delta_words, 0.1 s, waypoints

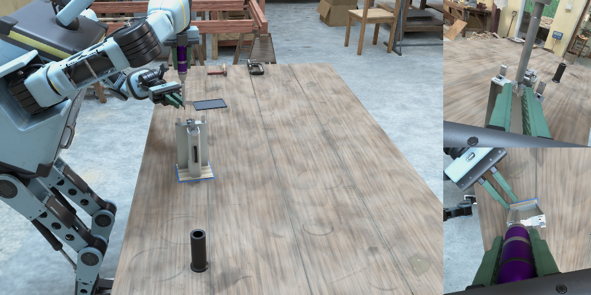R -135 463 1382, -1 100 2, 98 0 22, 31. L -154 612 1408, 60 13 -79, -80 0 -60, 14. Base. Camera 831, -1 49 87, 100 1 0

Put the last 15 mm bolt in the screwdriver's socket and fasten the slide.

R right 2 up 3 near 8 cw 1 close 31 L left 6 up 2 away 29 tipaway 6 tipleft 4 open 7 B500500500
